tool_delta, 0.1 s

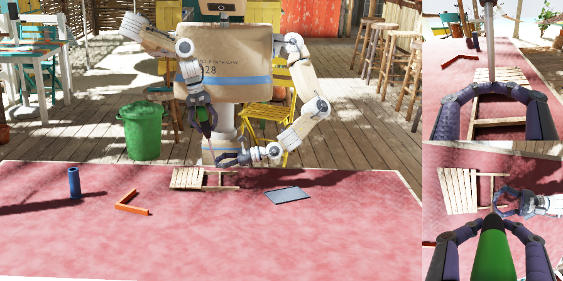R -17 591 1591, 24 97 -4, 97 -24 -6, 28, tips 0 -22 145, 0 23 146. L 15 732 1588, -97 25 5, 5 0 100, 0, tips 0 7 130, 0 -7 131. Base. Camera 828, 0 37 93, 100 0 0

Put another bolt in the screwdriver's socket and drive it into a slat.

R500500503500500500485t500526488i500461479 L501500500t500488492i500517488 B500500500
